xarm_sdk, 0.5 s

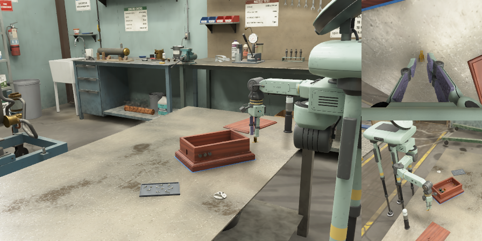R 619 -462 814, 0 0 -100, 72 -70 0, 25. Base. Camera -36 1133 1359, 55 -79 -27, -82 -57 -3
arm.set_servo_cartesian([618.8, -462.0, 813.6, 180.0, 0.0, 45.7])
arm.set_gripper_position(179)
base.move(0.0, 0.0, 0.0)

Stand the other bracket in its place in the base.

arm.set_servo_cartesian([618.9, -461.3, 811.8, 180.1, 0.0, 45.7])
base.move(-0.1, -0.2, 0.0)
